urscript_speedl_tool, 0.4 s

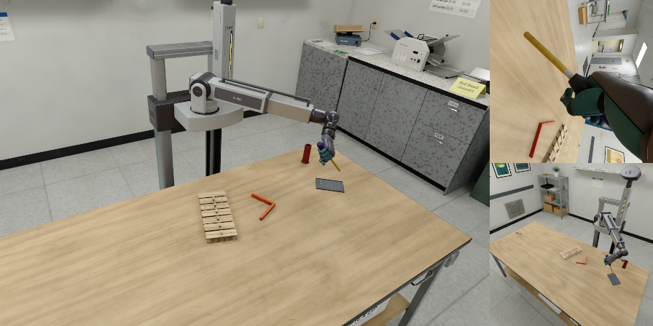R 407 855 1347, -63 72 -28, 44 3 -90, 0, tips 36 65 101, 19 32 73, 5 29 74, -8 26 68, -20 27 67. Base. Camera 1815, 4 55 84, 100 -6 0

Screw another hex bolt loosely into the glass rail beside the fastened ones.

speedl(in_tool([0.080, -0.002, -0.074, -0.28, -0.92, -0.45]), a=5)
rq_move(255)
set_thumb([0.000, 0.000, 0.000])
set_index([0.000, 0.000, 0.000])
set_middle([0.000, 0.000, 0.000])
set_ring([0.000, 0.000, 0.000])
set_little([0.000, 0.000, 0.000])
set_base([0.000, 0.000, 0.000])
